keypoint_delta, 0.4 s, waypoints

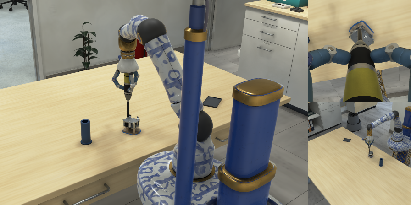R -93 689 1557, 1 100 0, 99 -1 -12, 29, tips 0 -21 132, 22 12 132, -18 10 132. Base. Camera 884, 1 43 90, 100 -3 0

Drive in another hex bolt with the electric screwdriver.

R500500500515500499486500502t500515489i481486486m518489486 B500500500
